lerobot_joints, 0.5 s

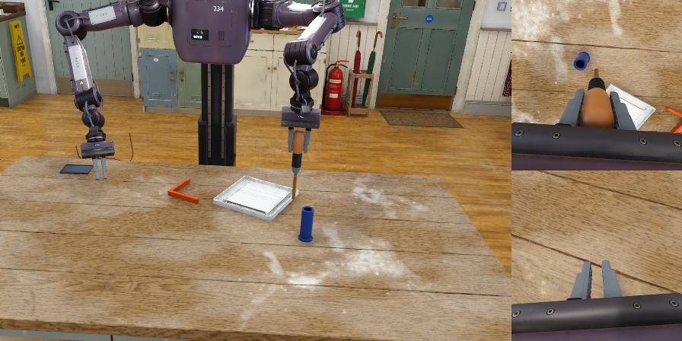R joints 46 76 -103 98 1 -8 -108, 430 -340 106, 52 24 -82, 43 -90 1, 14. L joints 100 42 -115 69 -74 14 -63, 582 336 316, 0 -1 -100, 0 -100 1, 35. Torso joints 896. Base. Camera 1933 272 862, -91 -4 -42, -6 100 4
{"right_j1.pos": 46.0, "right_j2.pos": 75.6, "right_j3.pos": -103.3, "right_j4.pos": 98.2, "right_j5.pos": 0.6, "right_j6.pos": -8.1, "right_j7.pos": -108.2, "right_grip.pos": 13, "left_j1.pos": 100.0, "left_j2.pos": 42.1, "left_j3.pos": -115.4, "left_j4.pos": 69.1, "left_j5.pos": -74.3, "left_j6.pos": 13.6, "left_j7.pos": -62.6, "left_grip.pos": 31, "t1.pos": 896.3, "forward.pos": 0.0, "left.pos": 0.0, "turn_left.pos": 0.0}

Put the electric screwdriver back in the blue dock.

{"right_j1.pos": 45.9, "right_j2.pos": 75.7, "right_j3.pos": -103.4, "right_j4.pos": 98.3, "right_j5.pos": 0.8, "right_j6.pos": -8.1, "right_j7.pos": -108.3, "right_grip.pos": 13, "left_j1.pos": 100.2, "left_j2.pos": 42.4, "left_j3.pos": -115.3, "left_j4.pos": 69.7, "left_j5.pos": -74.5, "left_j6.pos": 13.5, "left_j7.pos": -62.4, "left_grip.pos": 23, "t1.pos": 896.4, "forward.pos": 22.1, "left.pos": 15.6, "turn_left.pos": 0.0}
